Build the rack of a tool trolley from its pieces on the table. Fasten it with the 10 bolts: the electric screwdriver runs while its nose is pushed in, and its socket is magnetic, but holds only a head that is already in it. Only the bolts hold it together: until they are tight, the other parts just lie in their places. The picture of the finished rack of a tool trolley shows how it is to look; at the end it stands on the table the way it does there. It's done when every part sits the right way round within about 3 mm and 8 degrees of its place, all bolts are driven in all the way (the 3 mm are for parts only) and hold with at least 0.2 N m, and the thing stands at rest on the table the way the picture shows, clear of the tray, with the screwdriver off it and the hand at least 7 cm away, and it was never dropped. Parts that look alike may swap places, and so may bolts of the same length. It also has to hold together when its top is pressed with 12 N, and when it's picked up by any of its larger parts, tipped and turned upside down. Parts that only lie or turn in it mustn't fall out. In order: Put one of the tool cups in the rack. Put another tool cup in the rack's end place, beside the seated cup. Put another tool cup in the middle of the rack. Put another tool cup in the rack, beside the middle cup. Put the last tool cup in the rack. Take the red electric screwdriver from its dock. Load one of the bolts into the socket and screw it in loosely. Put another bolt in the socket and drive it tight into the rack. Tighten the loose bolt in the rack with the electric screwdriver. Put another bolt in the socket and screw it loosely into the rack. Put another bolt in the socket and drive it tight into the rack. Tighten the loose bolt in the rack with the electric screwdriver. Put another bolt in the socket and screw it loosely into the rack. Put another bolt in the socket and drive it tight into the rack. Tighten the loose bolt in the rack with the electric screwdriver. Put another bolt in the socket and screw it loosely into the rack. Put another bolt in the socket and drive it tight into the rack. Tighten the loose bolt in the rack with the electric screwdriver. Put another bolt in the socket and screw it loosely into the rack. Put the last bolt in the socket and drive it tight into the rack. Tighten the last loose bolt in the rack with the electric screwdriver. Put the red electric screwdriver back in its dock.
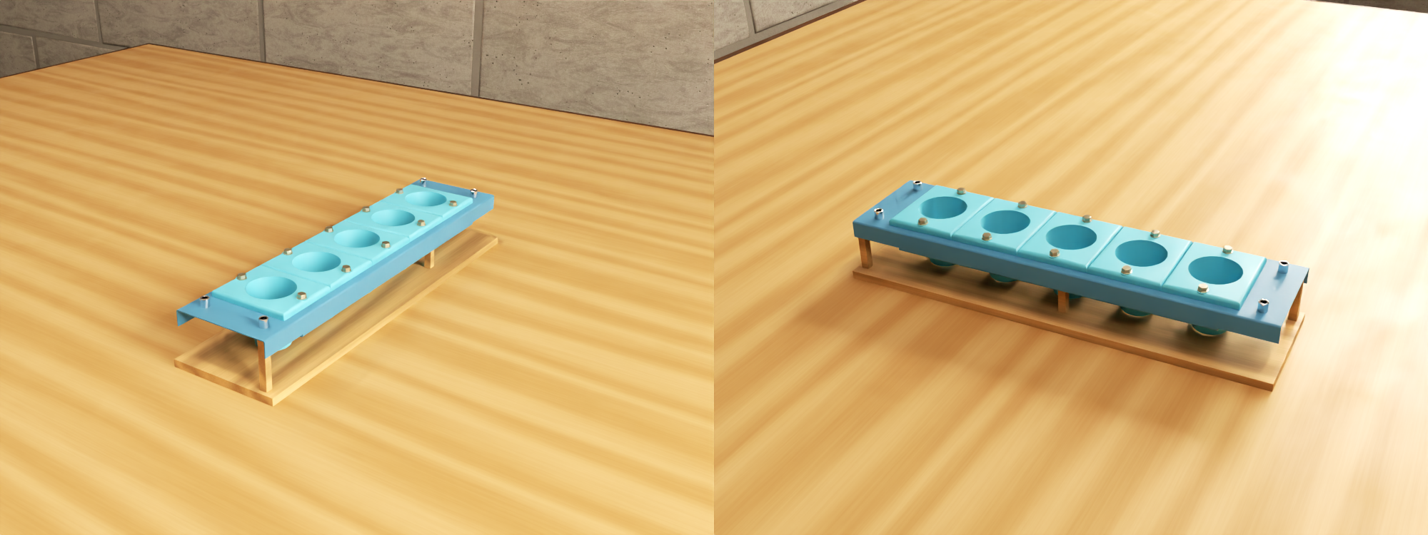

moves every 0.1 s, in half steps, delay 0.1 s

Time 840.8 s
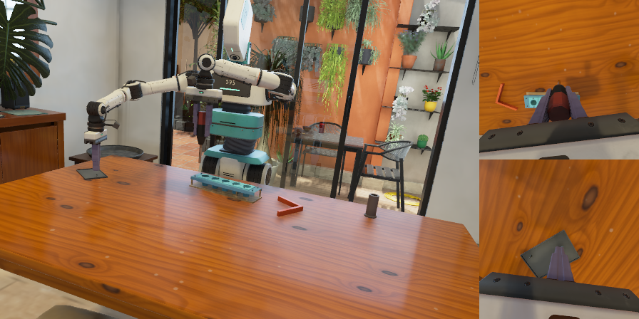C514 R347619627497600501497501400000e366533700 L466559585503600499406503533034e537506603

hold
hold
R500500500
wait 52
R500500500500504500510
R500500500500514500500
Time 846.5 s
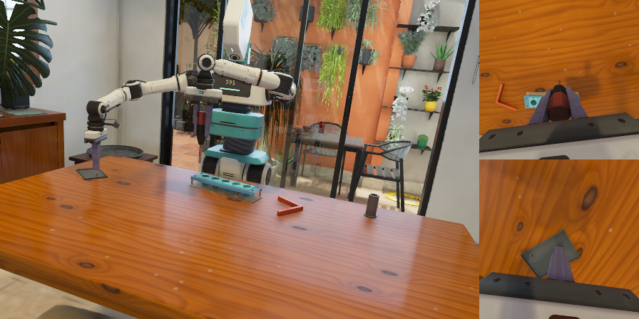C514 R347619627497600501498501400000e366533700 L466559585503600499406503533034e537506603

R502500499500526500500
R502500499500544500500
R501500498500560500500
R499500498500576500500
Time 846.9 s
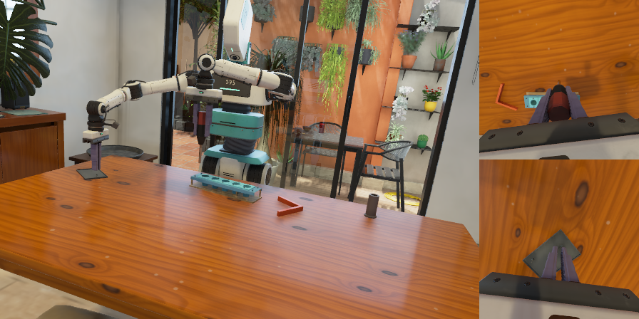C514 R347619627498600502477501403010e366533700 L466559585503600499406503533034e537506603

R501500498500588500500
R501500498500592500500
R501500498500592500500
R502502499500592500500
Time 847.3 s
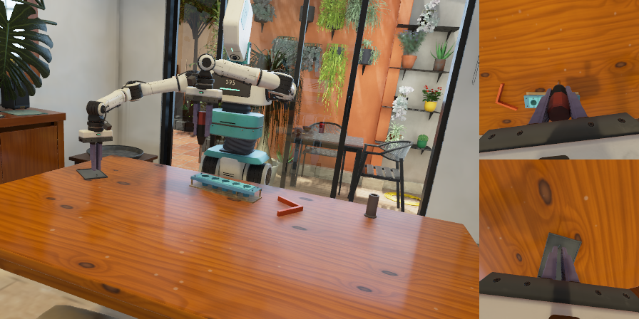C514 R347619628500600503424502435010e367534699 L466559585503600499406503533034e537506603

R502502499501590502500e498496501
R501500498501588502500
R501498498500586500500
R503500497500588500500
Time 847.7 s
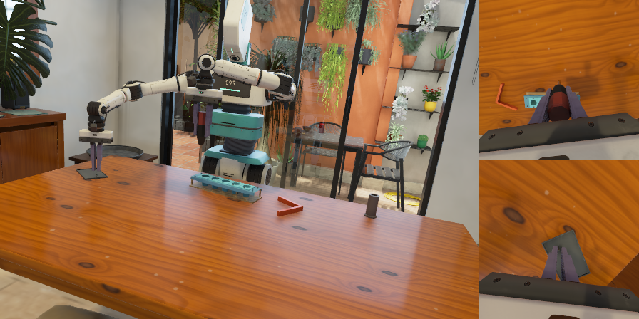C514 R348620629501600503400501499010e367534699 L466559585503600499406503533034e537506603

R501502498500590500500
R501502498498592501500
R499500498498592501500
R500500500500592500500
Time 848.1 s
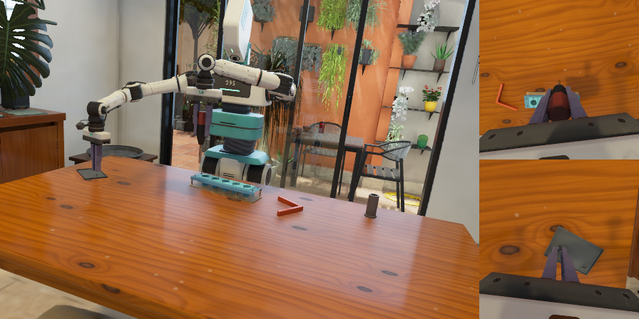C514 R350620629503600501422502562010e367535699 L466559585503600499406503533034e537506603

R502502499500592500500
R503502497500588500500
R501500498500586500500
R499500498500588500500
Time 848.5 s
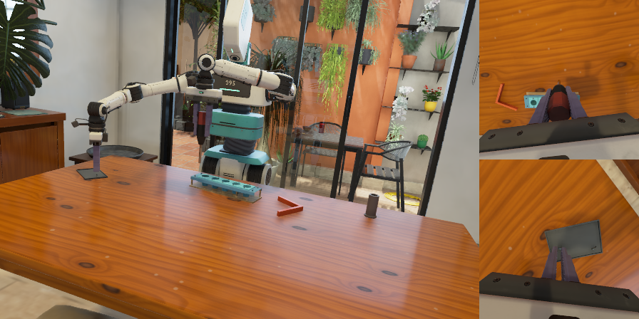C514 R352620628503600499472502596010e367536699 L466559585503600499406503533034e537506603

R501500498500590500500
R501500498500592500500
R501502498500592500500
R501502498500592500500
